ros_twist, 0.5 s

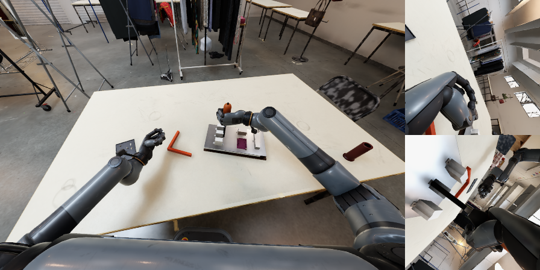R 646 -60 160, 86 50 -11, -50 86 -7, 0, tips 38 57 106, 24 37 70, 6 36 69, -12 32 65. L 517 188 138, 51 -82 24, -84 -43 33, 0, tips 18 -39 107, 24 -50 108, 6 -44 65, -13 -42 58. Base. Camera 125 3 601, 64 2 -77, 4 -100 0

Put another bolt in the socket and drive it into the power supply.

right_twist: {linear: {x: 0.000, y: 0.000, z: -0.002}, angular: {x: 0.00, y: 0.00, z: 0.00}}
right_gripper: {position: 0.000}
right_thumb: {thumb_x: 0.000, thumb_y: 0.000, thumb_z: 0.000}
right_index: {index_x: 0.000, index_y: 0.000, index_z: 0.000}
right_middle: {middle_x: 0.000, middle_y: 0.000, middle_z: 0.000}
right_ring: {ring_x: 0.000, ring_y: 0.000, ring_z: 0.000}
left_twist: {linear: {x: 0.012, y: -0.155, z: -0.065}, angular: {x: -0.21, y: 0.46, z: 0.89}}
left_gripper: {position: 0.000}
left_thumb: {thumb_x: 0.000, thumb_y: 0.000, thumb_z: 0.000}
left_index: {index_x: 0.000, index_y: 0.000, index_z: 0.000}
left_middle: {middle_x: 0.000, middle_y: 0.000, middle_z: 0.000}
left_ring: {ring_x: 0.000, ring_y: 0.000, ring_z: 0.000}
cmd_vel: {linear: {x: 0.000, y: 0.000}, angular: {z: 0.000}}
